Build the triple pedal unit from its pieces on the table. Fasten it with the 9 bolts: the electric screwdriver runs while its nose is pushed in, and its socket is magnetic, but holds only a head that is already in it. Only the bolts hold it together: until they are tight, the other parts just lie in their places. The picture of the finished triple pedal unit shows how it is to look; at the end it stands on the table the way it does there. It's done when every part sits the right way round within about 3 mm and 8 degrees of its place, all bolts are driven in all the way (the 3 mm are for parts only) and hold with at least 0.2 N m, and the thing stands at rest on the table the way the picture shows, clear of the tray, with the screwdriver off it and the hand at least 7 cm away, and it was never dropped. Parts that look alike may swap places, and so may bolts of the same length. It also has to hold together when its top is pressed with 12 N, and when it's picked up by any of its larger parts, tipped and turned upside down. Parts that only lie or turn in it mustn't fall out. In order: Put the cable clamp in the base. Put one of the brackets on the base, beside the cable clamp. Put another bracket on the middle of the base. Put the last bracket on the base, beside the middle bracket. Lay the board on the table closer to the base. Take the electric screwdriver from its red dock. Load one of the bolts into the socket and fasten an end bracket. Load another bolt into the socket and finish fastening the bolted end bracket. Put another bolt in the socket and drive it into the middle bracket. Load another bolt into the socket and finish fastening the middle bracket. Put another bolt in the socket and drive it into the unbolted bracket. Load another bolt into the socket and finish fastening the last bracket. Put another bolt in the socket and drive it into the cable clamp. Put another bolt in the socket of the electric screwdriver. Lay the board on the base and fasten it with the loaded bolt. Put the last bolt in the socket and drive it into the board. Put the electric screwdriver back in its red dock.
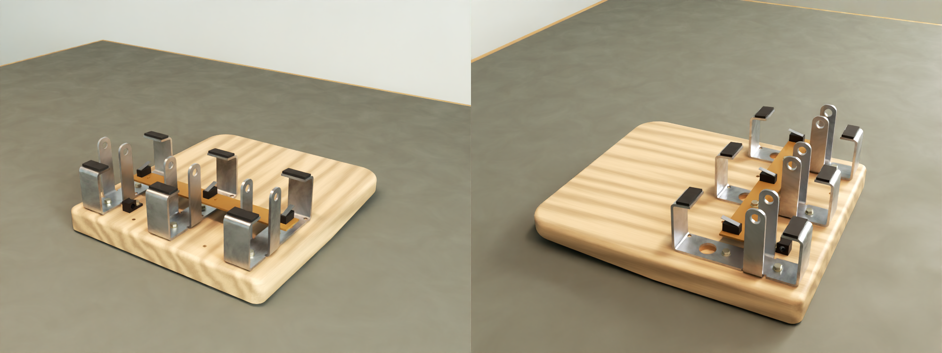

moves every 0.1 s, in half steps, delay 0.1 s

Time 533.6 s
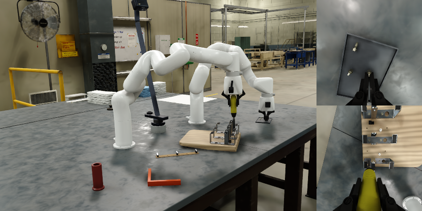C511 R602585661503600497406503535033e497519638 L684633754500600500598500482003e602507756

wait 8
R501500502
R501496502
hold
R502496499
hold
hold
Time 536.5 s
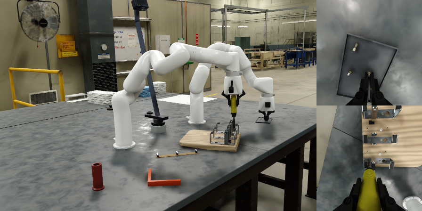C511 R602585661503600497406504535033e497519638 L684633754500600500598500482003e602507756

R503502501
hold
R501500497
hold
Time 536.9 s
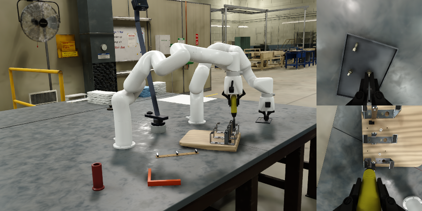C511 R603585661502600497406503535033e497520639 L684633754500600500598500482003e602507756

hold
R499500496
R497500499
hold
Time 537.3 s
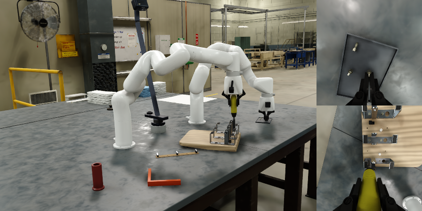C511 R602585661503600498406503535033e497519638 L684633754500600500598500482003e602507756

R497500503 L500502500
hold
R498500505
R500502504
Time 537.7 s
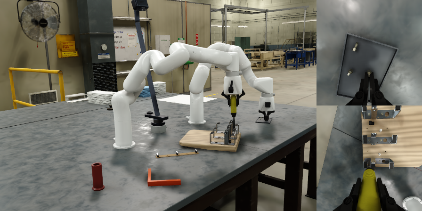C511 R602585661503600497406504535033e496519638 L684633754500600500598500482003e602507756

R502502506
R503502503
R504500500
hold
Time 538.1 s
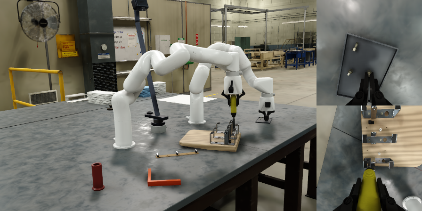C511 R602585662503600497406503535033e497519639 L684633754500600500598500482003e602507756

R504500499
R504500499
R502496499
hold
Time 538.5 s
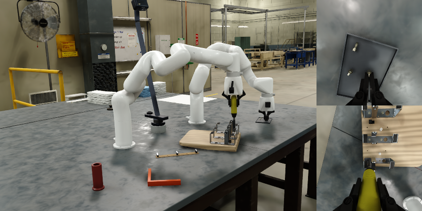C511 R603586662502600497406503535033e497520639 L684633754500600500598500482003e602507756

R500500500
hold
R500504500
R500502500
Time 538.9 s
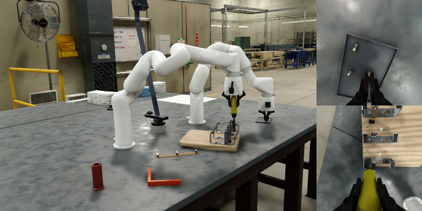C511 R603587662502600497406503535033e497520639 L684633754500600500598500482003e602507756

R502502499500500500500
R502502499
R500504500
R500506500500500500500
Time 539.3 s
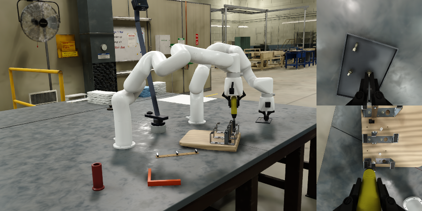C511 R603587662502600497406503535033e498520639 L684633754500600500598500482003e602507756

R499506498501500502500
hold
hold
R498506501499500503500
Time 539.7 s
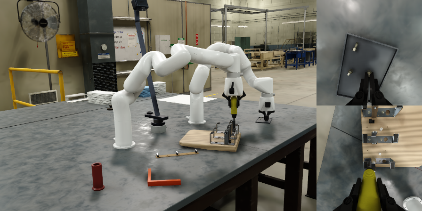C511 R603587662502600498406503535033e498520639 L684633754500600500598500482003e602507756

R498504501
R500498500500500500500 L500500500
hold
hold
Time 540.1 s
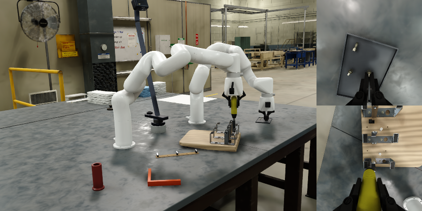C511 R603587662502600497406503535033e498520639 L684633754500600500598500482003e602507756

hold
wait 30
L500498500
R499502498 L500484500
R498504494 L499466498500504500500
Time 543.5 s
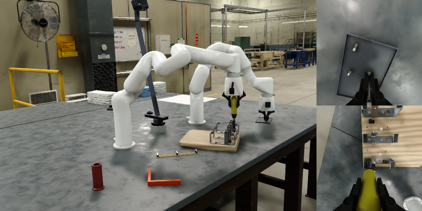C511 R603587662502600497406503535033e498520639 L684633754500600500598500482003e602507756

R498506494 L492456490500522500500
R499508496 L479462480502542499500
R499512498 L473476470502560499500
R499512498 L473486465502570499500
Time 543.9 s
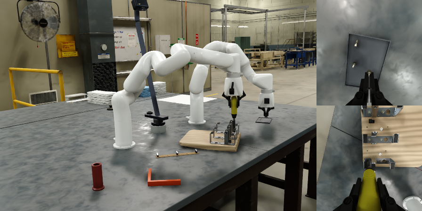C511 R603587661502600498406503535033e498520638 L682626752501600500594499467003e596504757

R499514498 L471494466502572499500
R499514496 L471494464501572497500
R499514496 L473492464501572497500
R499514496 L471494464502572499500
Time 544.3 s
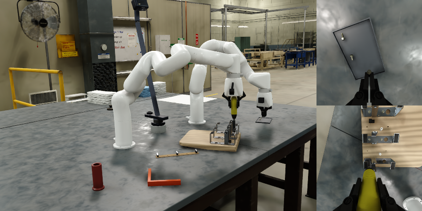C511 R603588661502600498406503535033e498520638 L676623745503600501565499424003e590501757

L469494465502572499500
R499516496 L469492465501572497500
L468492463500574496500
L468494463500572494500
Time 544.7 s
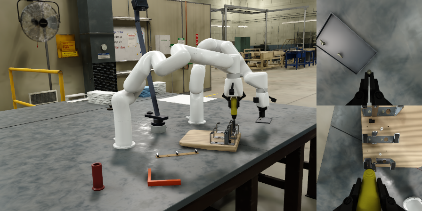C511 R603588661502600498406503535033e497520638 L670622737505600500517499401003e585499757

R499516496 L465494460498574494500
R499516496 L467492460497574493500
L467490460497570493500
R499516498 L463488457495570493500
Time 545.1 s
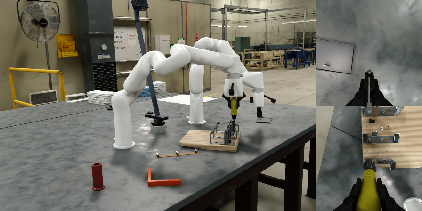C511 R603588661502600498406503535033e498520638 L663620729509600496464499407003e578498757

L463488457493572492500
L462492455491572493500
L461494451491570493500
L460492447489572494500
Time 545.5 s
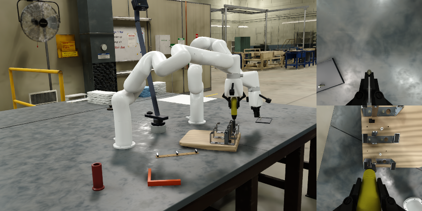C511 R603589661502600498406503535033e498520638 L655618720510599486422499437003e572496757

L458490448485574495500
L458488450481570497500
L452488446480570499500
L447488442478572500500
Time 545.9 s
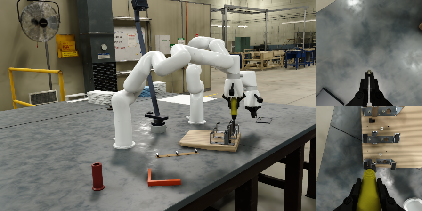C511 R603589661502600498406503535033e498520638 L647616709503596473401499484003e567496758

L444486436475570503500
L442484435471564509500
L438482430470558512500
L442484435471546514500
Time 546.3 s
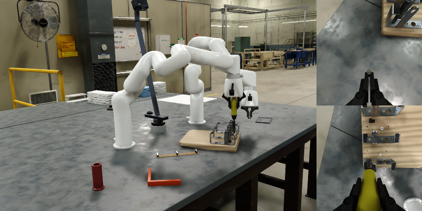C511 R603589661502600498406503535033e498520638 L635613695485590459406499534003e568496757

L451488447477534513500
L467490466483522511500
L482494481
L496500495497502503500
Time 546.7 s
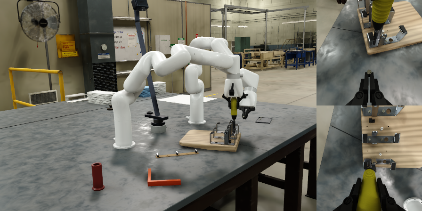C511 R603589661502600498406503535033e498520638 L625610684466580451418500557003e572497755

hold
hold
hold
hold
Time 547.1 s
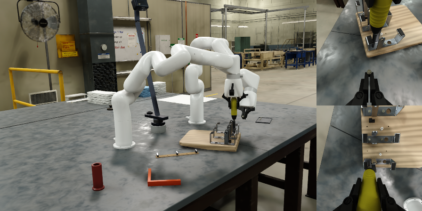C511 R603589661502600498406503535033e498520638 L624610683464579450419500558003e572497755

L500500500
L500500500500502500500
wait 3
R499508496
R499500496
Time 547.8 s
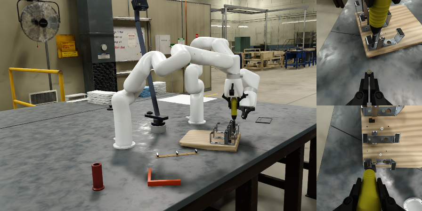C511 R603589661502600498406503535033e498520638 L624610683464579451419500559003e573497755

R499492496
R499488496
R497474497
R497458499
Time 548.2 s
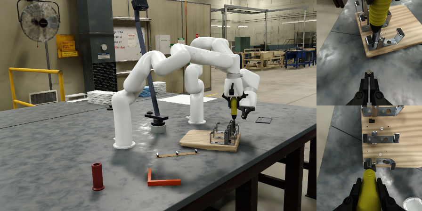C511 R603588661503600498406503535033e497520638 L624610683464579451419500559003e573497755

R496448501
R496456506
R498462501
R500468500
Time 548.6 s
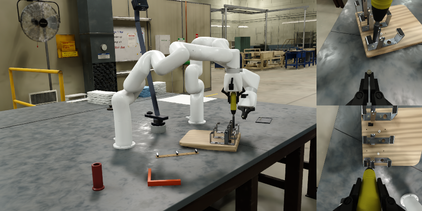C511 R602580661501600497406502535033e497519640 L624610683464579451419500559003e573497755

R498484501
R499492503
hold
hold
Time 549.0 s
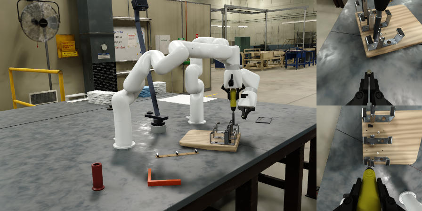C511 R602576661502600497406502535033e497519640 L624610683464579451419500559003e573497755

hold
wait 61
R503484501
R503466501
R497442503505504496500
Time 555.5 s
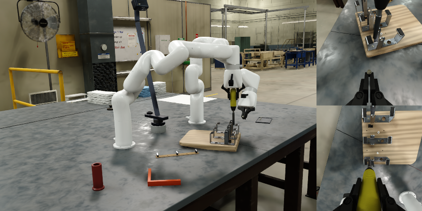C511 R602575661502600497406502535033e497519640 L624610683464579451419500559003e573497755

R490428502512508491500
R486422501522514480500
R482434503532520472500
R479462502539524467500
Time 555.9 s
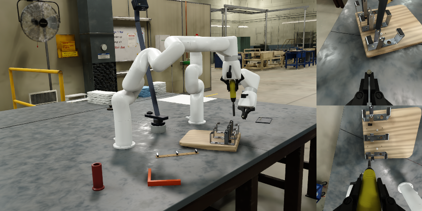C511 R601563662507600503408505539033e491514639 L624610683464579451419500559003e573497755

R480492504538524465500
R478530504535524464500
R480554504532524461500
R487574499525522466500
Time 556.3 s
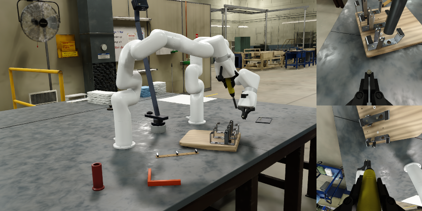C511 R596558663536589527420514558033e468500639 L624610683464579451419500559003e573497755

R496580500519520473500
R503562503510512483500
R510542509503506492500e521508477
R509522507
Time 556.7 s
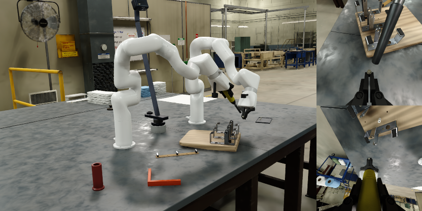C511 R595573664556576534431519570033e463499642 L624610683464579451419500559003e573497755

hold
hold
hold
hold
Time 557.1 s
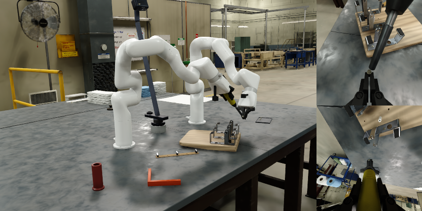C511 R596576665557575533432520571033e465499639 L624610683464579451419500559003e573497755

hold
hold
hold
hold
hold
R500498500502500499500
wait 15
L500496500
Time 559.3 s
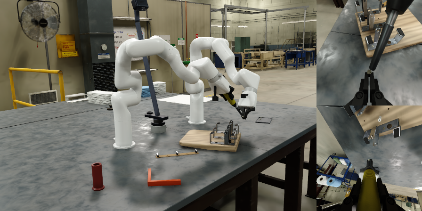C511 R596576665557575534432520571033e465499639 L624610683464579451419500559003e573497755

L497490499
L497488499
L495492498
L495494498
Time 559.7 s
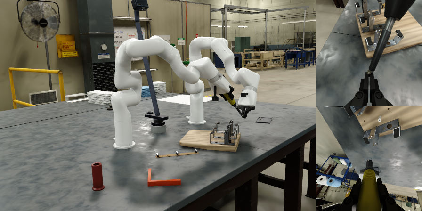C511 R596576665557575534432520571033e465499639 L624608683464579451419500559003e571496755

L497492497
L497494499
L497498499
R500500500 L497498499
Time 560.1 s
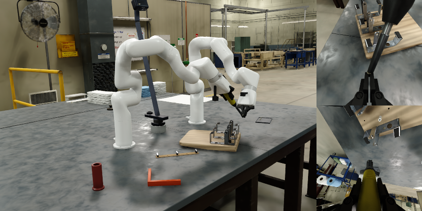C511 R596576665557575534432520571033e465499639 L623607683464579451419500559003e570496756

L497498499
L496498501
L494500502
L496502501
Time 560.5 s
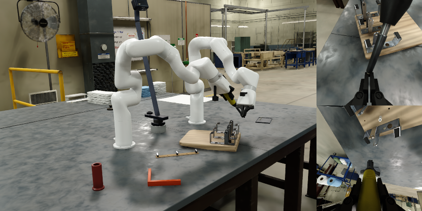C511 R596576664557575534432520571033e465499639 L622607683464579451419500559003e570496756

L496502501
L497500503499502498500
L499498503495506493500
L502496499491512488500
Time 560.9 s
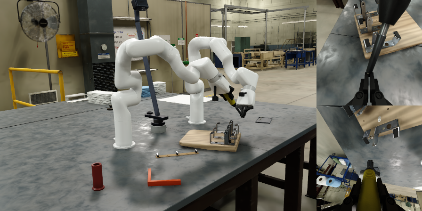C511 R596576665556575534432519570033e465499639 L622607683464579451419501559003e569496756

L503498497490516485500
L504498494489518483500
L504498494489518483500
L503498497490512487500
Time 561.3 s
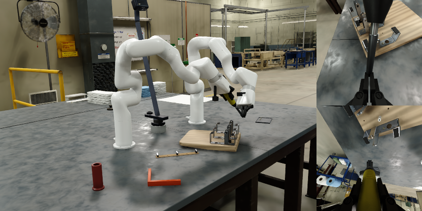C511 R596576665557575534432519571033e465499639 L623607683468579449428515568003e568496757

L501498497
hold
hold
L500500500
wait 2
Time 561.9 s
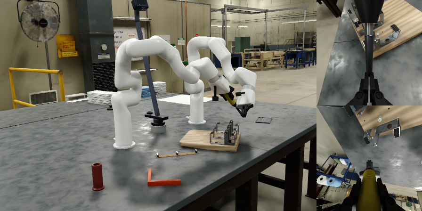C511 R596576665557575534432520571033e465499639 L623607682469579447431520570003e567496757

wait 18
L500502500500500500514
L500502500500500500505
hold
L500500500
L501500502
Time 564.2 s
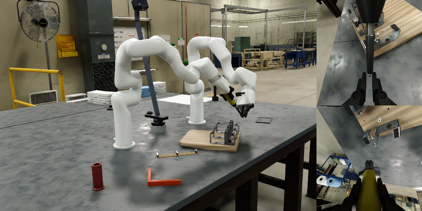C511 R596576665557575534432520571033e465499639 L623607682469579447431520570012e568496757

L507502506
L513504512
L517504515
L515502516
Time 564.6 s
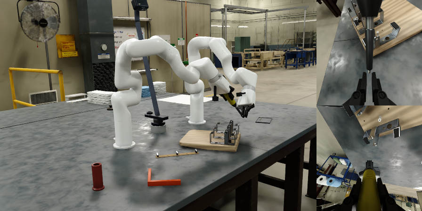C511 R596576665557575534432520571033e465499639 L625607684469579447431520570011e568496757

L511500511
hold
hold
hold
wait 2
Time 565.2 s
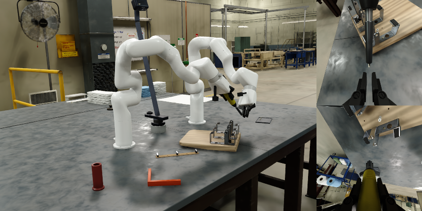C511 R596576665557575534432520571033e465499639 L626608686469579447431520570011e569496757

hold
hold
hold
hold
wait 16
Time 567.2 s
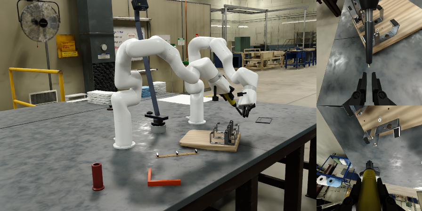C511 R596576665557575534432520571033e465499639 L626608685469579447431520570011e569496757

hold
hold
hold
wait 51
R493488494498498501500 L506490509502498499500
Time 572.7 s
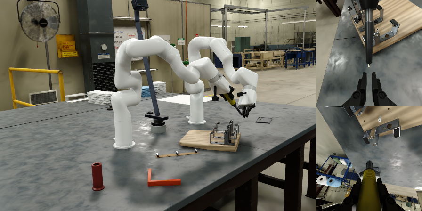C511 R596576665557575534432520571033e465499639 L626608685469579447431520570011e569496757

R486476486496494501500 L514480520506496498500
R482464477493482505500 L529484540514484492500
R478464472489470511500 L538500558527468487500
R480458465484460513500 L547514569538456483500e456500509
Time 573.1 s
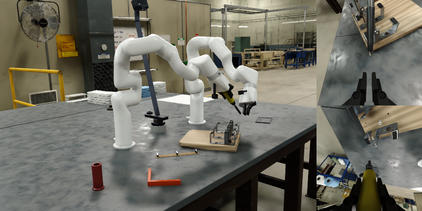C511 R594572663553577535428520566033e462498641 L629605690474582450428518567011e566496759

R480454465481454516500 L549520573544450480500
R480458461480454514500 L546524572545444484500
R480462461479454513500 L546520566540440488500
R480470461478454511500 L542518561535438495500
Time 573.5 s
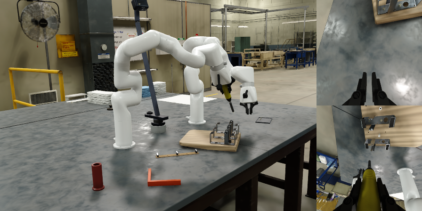C511 R590564655534586537409519538033e463499638 L639609705498596471410511542011e559496760

R480474461476452510500 L537518561530434499500
R480480461475452508500 L536516557527432502500
R480484461474452506500 L532516552524432506500
R481490462475454503500 L528514549520432507500
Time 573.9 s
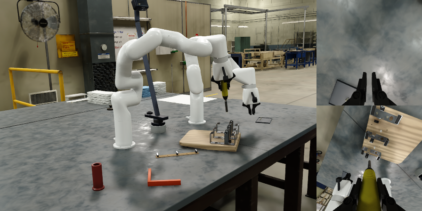C511 R585558647516594530401516502033e468502633 L647612718507600495400507498011e562496757

R481496462475454501500 L527514547519430510500
R481500462473454498500 L527514545515430511500
R481504462475452497500 L526514543511430511500
R481510464476452494500 L529514545508428510500
